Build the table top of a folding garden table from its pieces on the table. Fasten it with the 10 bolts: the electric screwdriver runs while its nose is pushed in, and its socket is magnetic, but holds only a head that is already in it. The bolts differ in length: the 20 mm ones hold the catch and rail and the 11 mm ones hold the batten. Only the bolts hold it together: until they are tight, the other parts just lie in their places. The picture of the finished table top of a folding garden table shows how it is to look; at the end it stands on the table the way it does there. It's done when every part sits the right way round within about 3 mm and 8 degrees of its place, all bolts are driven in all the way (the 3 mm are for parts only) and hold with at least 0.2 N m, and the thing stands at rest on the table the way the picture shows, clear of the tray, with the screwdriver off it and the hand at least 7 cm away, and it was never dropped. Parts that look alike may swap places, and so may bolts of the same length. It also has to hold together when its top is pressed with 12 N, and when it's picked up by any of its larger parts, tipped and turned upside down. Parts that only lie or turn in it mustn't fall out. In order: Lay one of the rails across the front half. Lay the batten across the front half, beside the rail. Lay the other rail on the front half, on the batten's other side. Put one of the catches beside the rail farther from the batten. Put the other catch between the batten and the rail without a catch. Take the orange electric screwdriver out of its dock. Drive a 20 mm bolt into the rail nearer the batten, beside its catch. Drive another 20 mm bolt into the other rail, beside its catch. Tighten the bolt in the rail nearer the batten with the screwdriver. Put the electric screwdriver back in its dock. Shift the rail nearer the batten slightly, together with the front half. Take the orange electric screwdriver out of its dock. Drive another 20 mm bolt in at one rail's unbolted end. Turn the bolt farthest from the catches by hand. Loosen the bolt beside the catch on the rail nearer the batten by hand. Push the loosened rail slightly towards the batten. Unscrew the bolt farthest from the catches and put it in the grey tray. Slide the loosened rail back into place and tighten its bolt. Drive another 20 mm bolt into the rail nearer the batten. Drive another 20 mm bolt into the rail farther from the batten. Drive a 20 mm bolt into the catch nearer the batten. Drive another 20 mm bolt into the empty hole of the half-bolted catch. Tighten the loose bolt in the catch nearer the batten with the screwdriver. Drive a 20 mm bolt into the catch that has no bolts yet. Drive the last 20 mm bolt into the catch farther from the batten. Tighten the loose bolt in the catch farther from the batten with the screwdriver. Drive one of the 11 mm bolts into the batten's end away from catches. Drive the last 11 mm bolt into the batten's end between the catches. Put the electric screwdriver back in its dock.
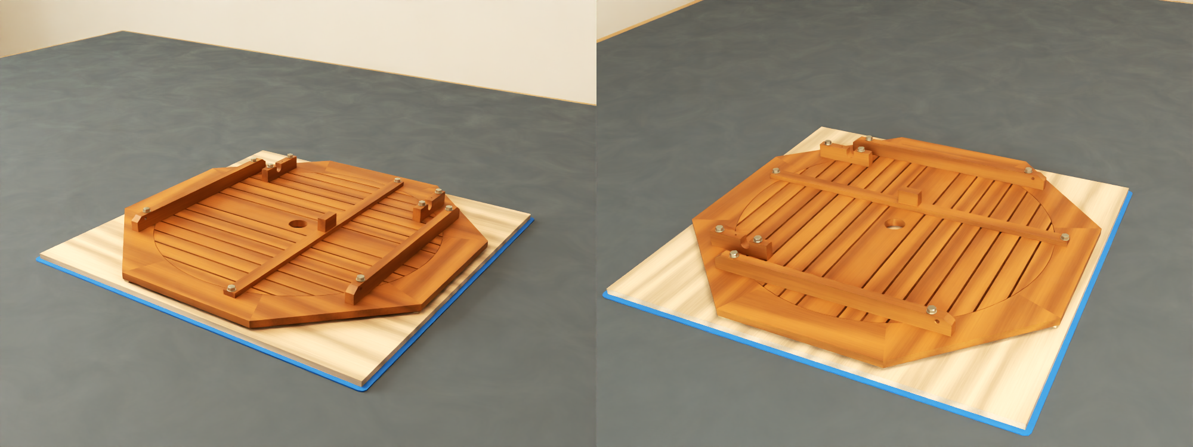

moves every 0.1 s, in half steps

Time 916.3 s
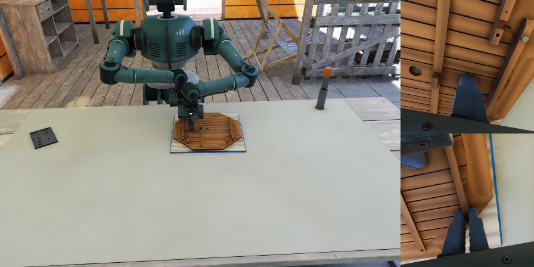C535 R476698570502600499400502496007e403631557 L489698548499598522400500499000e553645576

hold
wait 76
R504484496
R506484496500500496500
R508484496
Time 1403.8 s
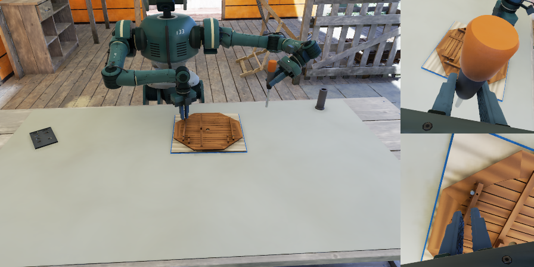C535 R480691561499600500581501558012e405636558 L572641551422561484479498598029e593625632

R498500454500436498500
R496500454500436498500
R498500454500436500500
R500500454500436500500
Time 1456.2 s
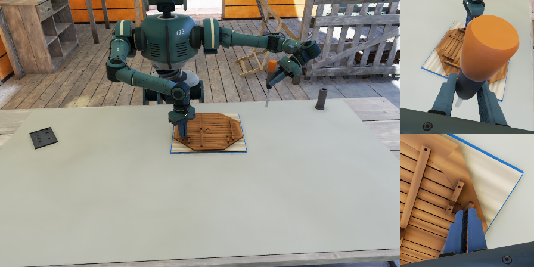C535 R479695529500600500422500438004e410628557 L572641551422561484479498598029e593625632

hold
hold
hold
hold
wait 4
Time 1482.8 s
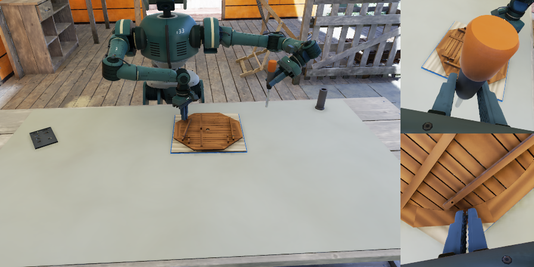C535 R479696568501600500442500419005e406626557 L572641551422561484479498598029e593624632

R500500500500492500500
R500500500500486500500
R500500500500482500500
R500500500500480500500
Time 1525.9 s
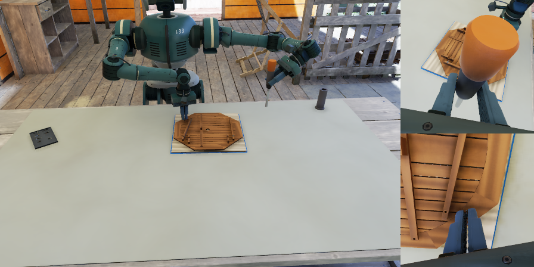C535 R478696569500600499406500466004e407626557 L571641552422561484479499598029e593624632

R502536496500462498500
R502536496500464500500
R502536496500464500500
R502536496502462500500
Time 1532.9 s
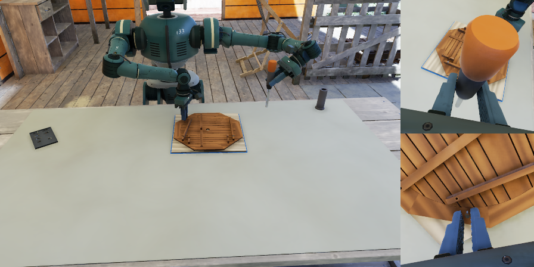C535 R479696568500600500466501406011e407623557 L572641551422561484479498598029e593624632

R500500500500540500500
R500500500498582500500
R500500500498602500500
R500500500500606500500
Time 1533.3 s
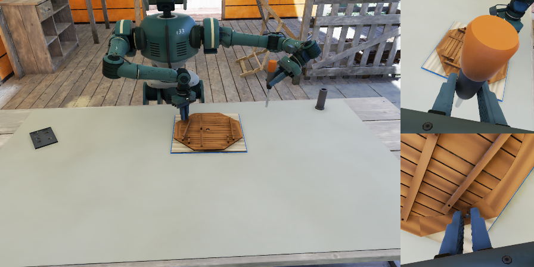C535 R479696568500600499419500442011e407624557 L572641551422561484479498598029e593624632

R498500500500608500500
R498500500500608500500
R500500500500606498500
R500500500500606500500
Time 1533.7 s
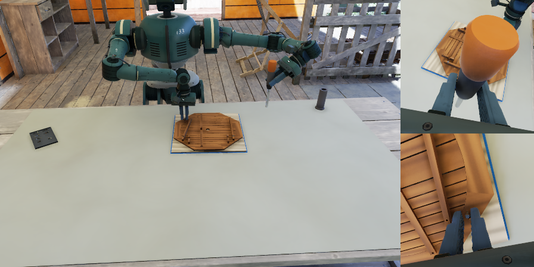C535 R478696568500600499402500519011e406626557 L572641551422561484479498598029e593624632

R500500500500606500500
R502500500500606500500
R500502500500608500500
R500502500500608500500
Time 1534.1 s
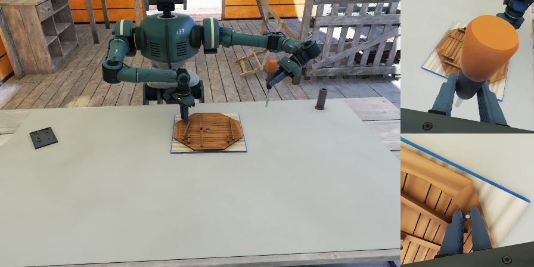C535 R478696569500600499446500584011e406629557 L572641551422561484479498598029e593624632

R500500500500606500500
R500500500500606500500
R500500500498608500500
R500500500498606500500
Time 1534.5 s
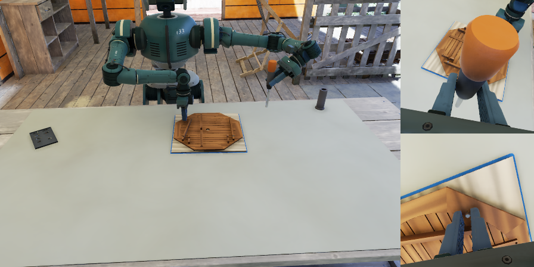C535 R479696569499600499523501597011e405632558 L572641551422561484479498598029e593624632

R500500502500606500500
R500500500500608500500
R500500500500608500500
R500500500500606500500
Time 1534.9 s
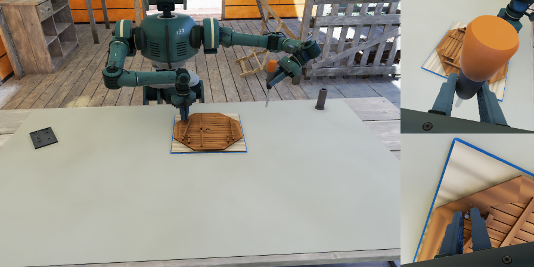C535 R480696569499600500586501551011e405636559 L572641551422561484479498598029e593624632

R500500500500606500500
R500500500500606500500
R500500500500606500500
R498500500500606500500
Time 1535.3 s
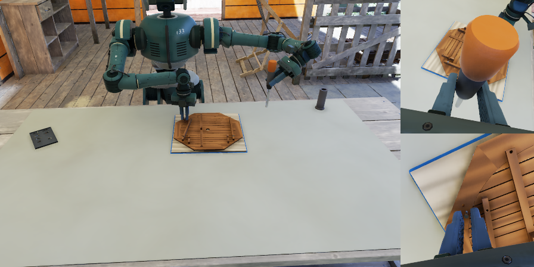C535 R480696569500600500597500474011e405641560 L572641551422561484479498598029e593624632

R498500500500608500500
R500500500500602500500
R502500500500566500500
R500500500500526500488
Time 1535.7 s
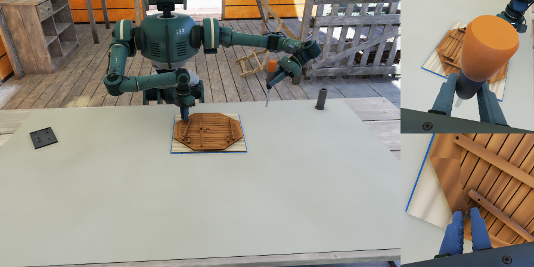C535 R480696568500600500565500424011e404646562 L572641551422561484479498598029e593624632

hold
hold
hold
R502500500500494500500
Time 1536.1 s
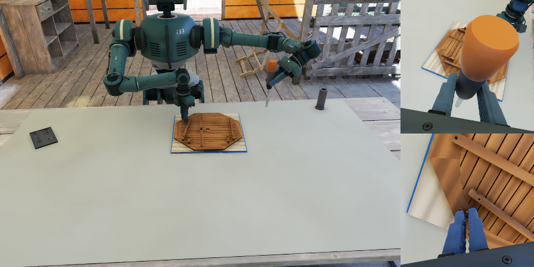C535 R480696568500600501565500424006e404646562 L572641551422561484479498598029e593624632

R502498500500458500500
R502498500500418500500
R500498500500398500500
R500500500500392500500
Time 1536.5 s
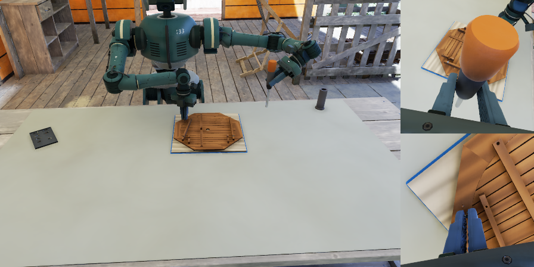C535 R480696569499600501596501474005e405642560 L572641551422561484479498598029e593624632

R500500500500392500500
R502500500500392498500
R502500500500392498500
R502500498500394498500
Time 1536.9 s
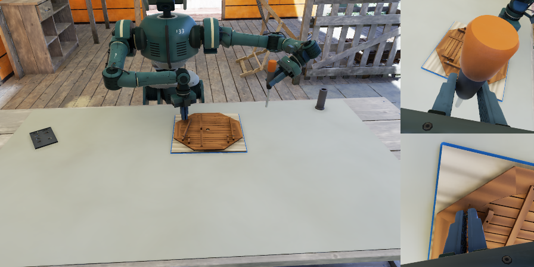C535 R479696569499600500585501552004e405638559 L571641551422561484479498598029e593624632

R502500498498394500500
R502498498498392500500
R502500500500392498500
R502500500500394498500
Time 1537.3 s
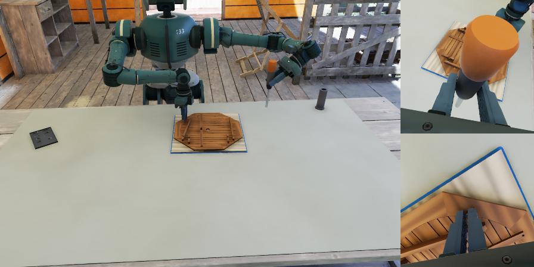C535 R479696569499600500522501598004e405633558 L572641551422561484479498598029e593624632

R502500500500394498500
R502500500500392500500
R502500500500392500500
R500500500500394498500
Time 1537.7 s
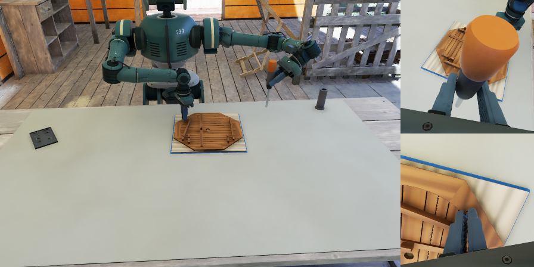C535 R478696569499600499445500583004e406630557 L572641551422561484479498598029e593624632

R500500500500394498500
R500500500500392500500
R500500500500392500500
R500500500500394500500
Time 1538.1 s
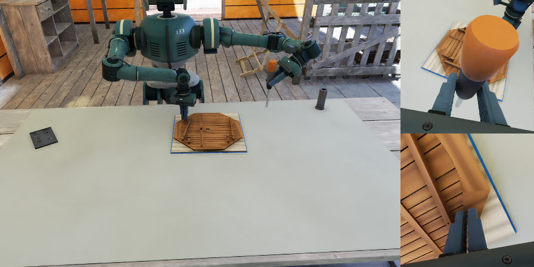C535 R478696568500600499402500518004e406627557 L572641551422561484479498598029e593624632

R500500500500394500500
R500500500500394500500
R500500500500394500500
R500500500500394500500
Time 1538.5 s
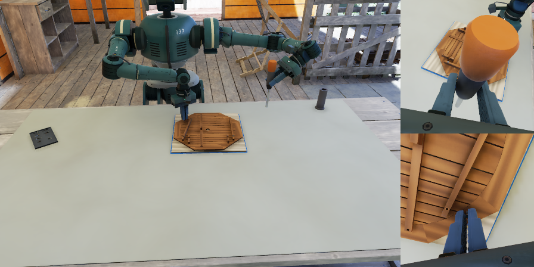C535 R479696568501600500419500442004e407624557 L572641551422561484479498598029e593624632

R500500500500392500500
R500500500500398500500
R500500500500434500500
R500500500500474500500
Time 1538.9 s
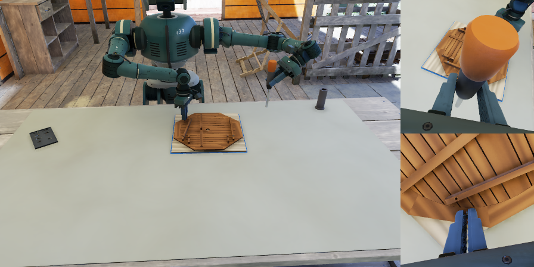C535 R479696568500600500466500406004e407623557 L572641551422561484479498598029e593624632

hold
hold
hold
hold
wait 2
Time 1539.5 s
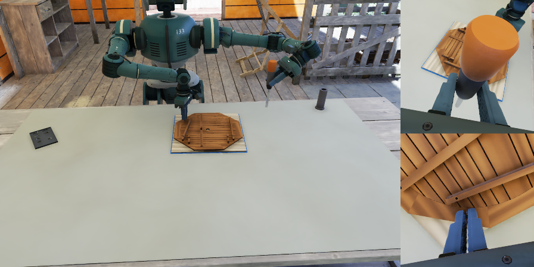C535 R479696568500600500466500406004e407623557 L572641551422561484479498598029e593624632

hold
hold
hold
hold
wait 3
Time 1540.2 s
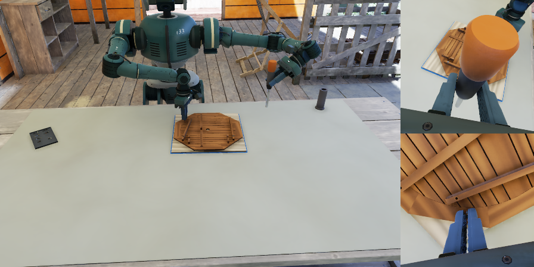C535 R479696568500600500466500406004e407623557 L572641551422561484479498598029e593624632

hold
hold
hold
hold
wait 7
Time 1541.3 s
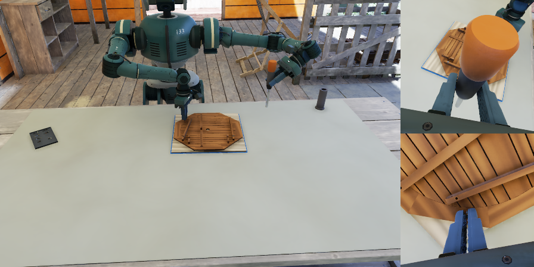C535 R479696568500600500466500406004e407623557 L572641551422561484479498598029e593624632

hold
hold
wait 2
R500500500500500500514
R500500500500500500507
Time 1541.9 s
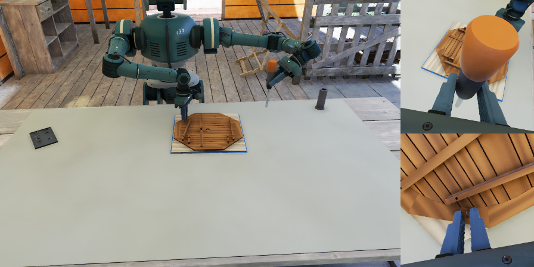C535 R479696568500600500466500406013e407623557 L572641551422561484479498598029e593624632

hold
hold
R500500500500502500500
R500500500500536500500
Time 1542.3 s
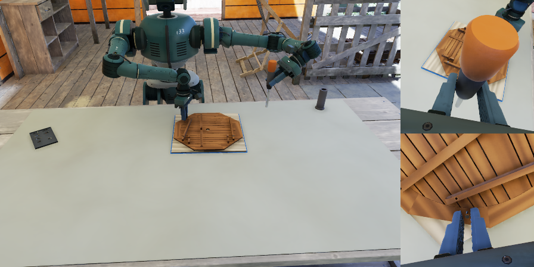C535 R479696568500600500463500407011e407623557 L572641551422561484479498598029e593624632

R500500500500580500500
R500500500500602500500
R500498500500606500500
R500498500500606500500
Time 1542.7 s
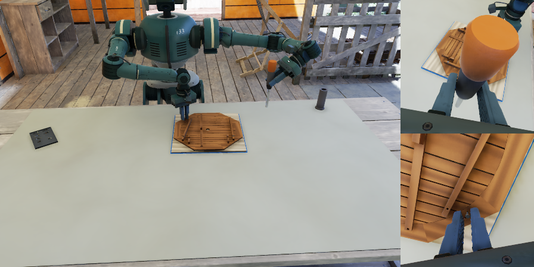C535 R479696568501600500409500458011e407624557 L572641551422561484479498598029e593624632

R500500500500606500500
R500500500500606500500
R500500500500608500500
R500500500500608500500
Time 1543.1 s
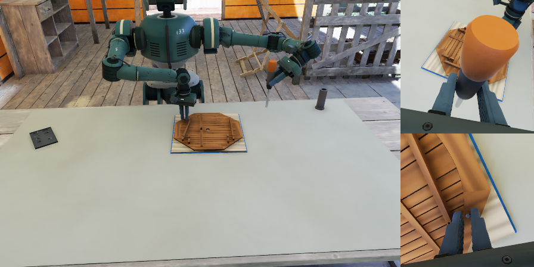C535 R478696568500600499407500536011e406627557 L572641551422561484479498598029e593624632

R500500500500606500500
R498500500500606500500
R498500500500606500500
R500500500500606500500
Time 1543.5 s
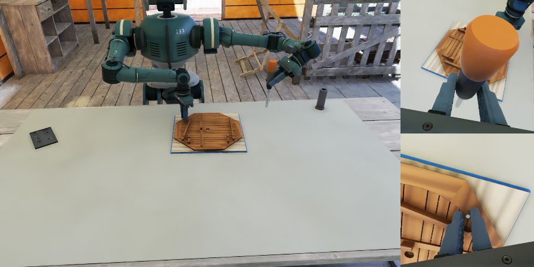C535 R478696569500600499461500592011e405630557 L572641551422561484479498598029e593624632

R500500502500608500500
R500500500500608500500
R500500500500606500500
R500502500500606502500
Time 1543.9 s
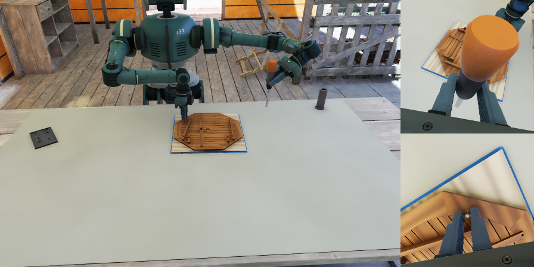C535 R479696569499600500540500592011e405633558 L572641551422561484479498598029e593624632

R500500500500608500500
R500500500500608500500
R498500500500606500500
R500500500500606500500
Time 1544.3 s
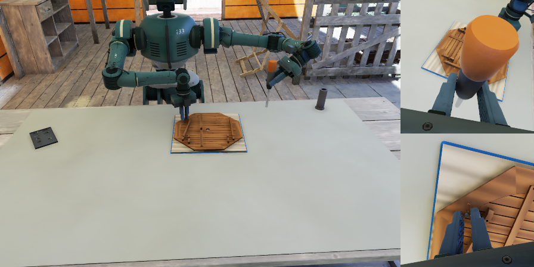C535 R480696569500600500594500535011e404637559 L572641551422561484479498598029e593624632

R500500500500606502500
R500500500500606500500
R500500502500608500500
R500500500500608500500
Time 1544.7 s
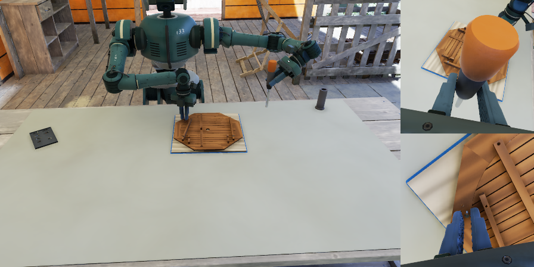C535 R480696569500600501590500456011e404642560 L572641551422561484479498598029e593624632

R500500500500604500500
R500500500500570500500
R498500500500528502488
R500500500
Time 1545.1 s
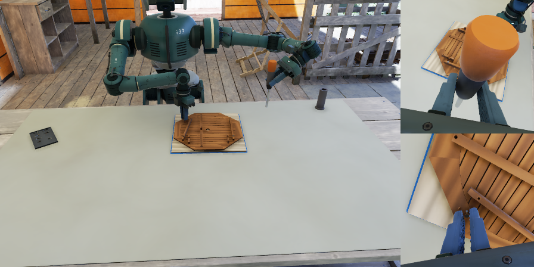C535 R480696568500600501564501423005e404645561 L572641551422561484479498598029e593624632

hold
hold
R500500500500496498500
R500500500500464498500
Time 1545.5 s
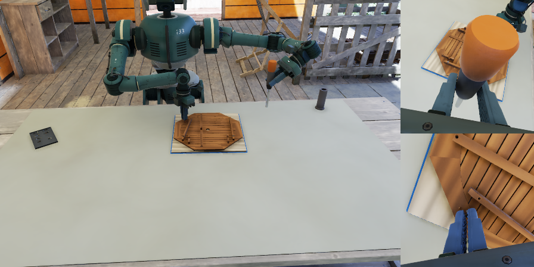C535 R480696568500600501568500426004e404645561 L572641551422561484479498598029e593624632

R502500500500422500500
R502500500500398500500
R502500500500394500500
R500500500500394498500
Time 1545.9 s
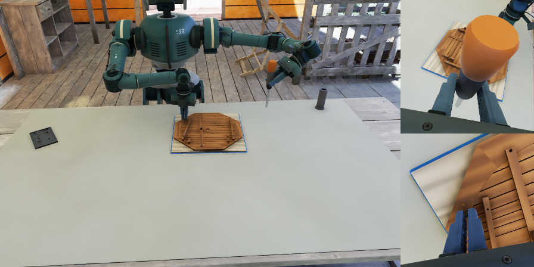C535 R480696569499600500600501492004e405641560 L572641551422561484479498598029e593624632

R500500500500394498500
R500500500500392500500
R500502500500392500500
R500502500500394500500
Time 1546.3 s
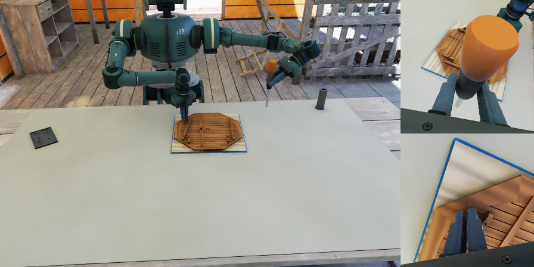C535 R479696569499600500575500567004e405636559 L572641551422561484479498598029e593624632

R500500500500394500500
R500500500500394500500
R500500500500394500500
R500500500500392500500
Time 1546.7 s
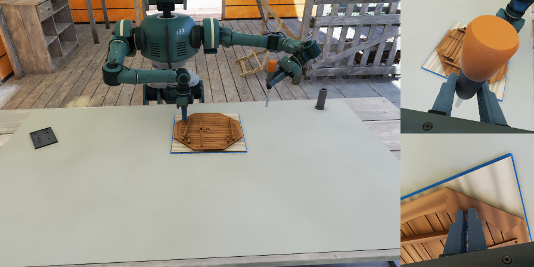C535 R479696569499600500504500600004e405632558 L572641551422561484479498598029e593624632

R500500500500392500500
R500500498500394500500
R500500498500394500500
R500500498500392500500
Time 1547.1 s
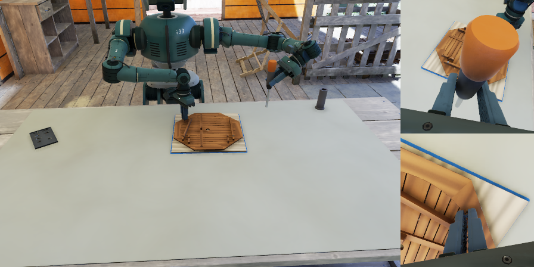C535 R478696569500600500431500572004e406629557 L572641551422561484479498598029e593624632

R500498498498392500500
R500500498498394498500
R500500498500394500500
R500500498500394500500
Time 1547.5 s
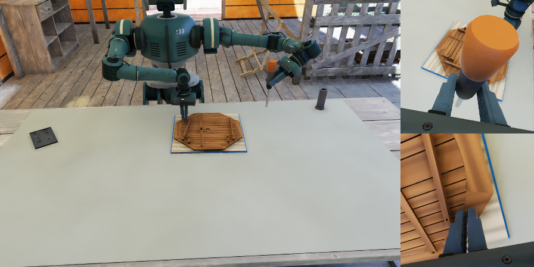C535 R478696568500600500400500500004e406626557 L572641551422561484479498598029e593624632

R500500498498394500500
R500500498498392498500
R500500498500392500500
R500500498500394500500
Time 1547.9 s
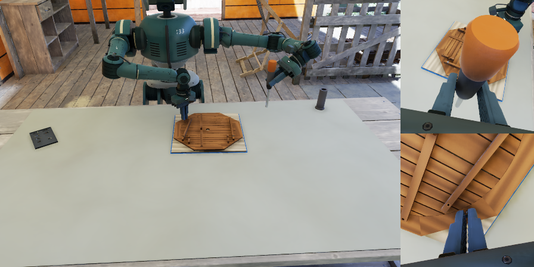C535 R479696568500600501431500428004e407624557 L572641551422561484479498598029e593624632

R502500498498396500500
R502500498498430498500
R502500498500472498500
hold
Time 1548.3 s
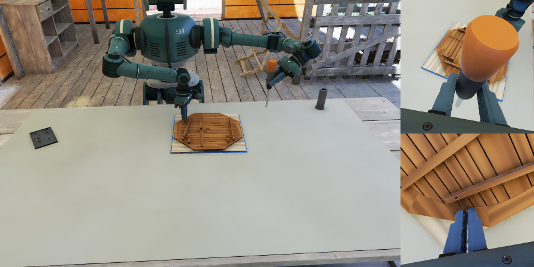C535 R479696568500600501467501406004e407623557 L572641551422561484479498598029e593624632

hold
hold
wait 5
R502500500498502500515
R502500500498502500507
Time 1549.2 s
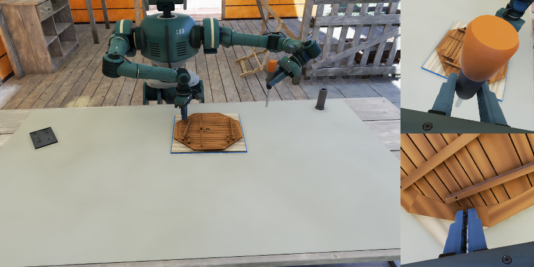C535 R479696568500600500466500406004e407622557 L572641551422561484479498598029e593624632

hold
R500500500500500498500
R500500500500504498500
R500500500500540500500
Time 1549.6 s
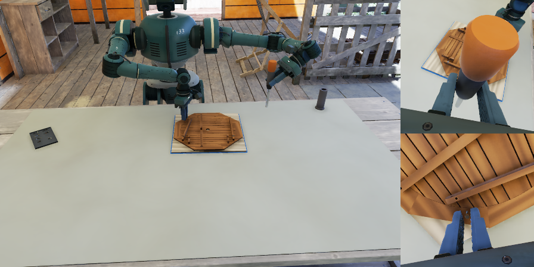C535 R479696568501600500465500406011e407623557 L572641551422561484479498598029e593624632

R500500500500582500500
R500500500500602500500
R498500500500606500500
R500500500500608500500
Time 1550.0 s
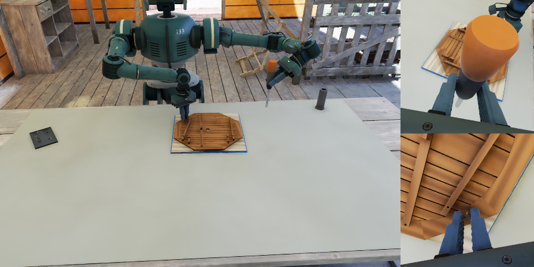C535 R479696568500600500413500450011e407624557 L572641551422561484479498598029e593624632

R500500500500608500500
R500500500500608500500
R500500500500606500500
R500500500500606500500
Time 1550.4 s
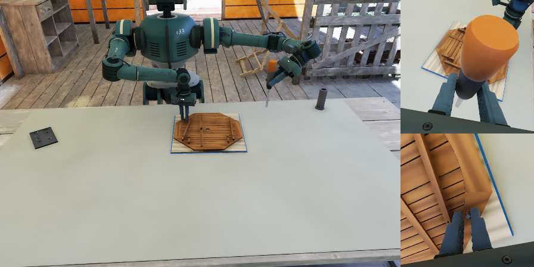C535 R478696568500600499404500528011e406627557 L572641551422561484479498598029e593624632

R500500500500608500500
R498500500500608500500
R500500500500606500500
R500500500498606500500
